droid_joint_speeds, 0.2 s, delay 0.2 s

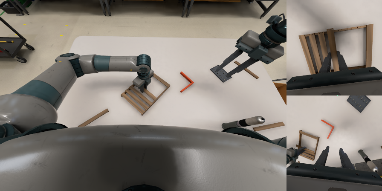R joints 78 78 -70 127 -81 91 80, 440 -383 297, 0 17 -99, -51 -85 -15, 44. L joints 61 19 -89 110 -118 91 -41, 464 5 53, 0 0 -100, 75 -67 0, 24. Torso joints 762. Base. Camera 115 -1 704, 42 1 -91, 2 -100 0

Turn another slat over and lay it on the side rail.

[0.00, 0.01, 0.01, 0.01, 0.01, 0.01, 0.00, 0.66, 0.00, 0.00, 0.00, 0.00, 0.00, 0.00, 0.00, 0.83, 0.000, 0.000, 0.000, 0.00]
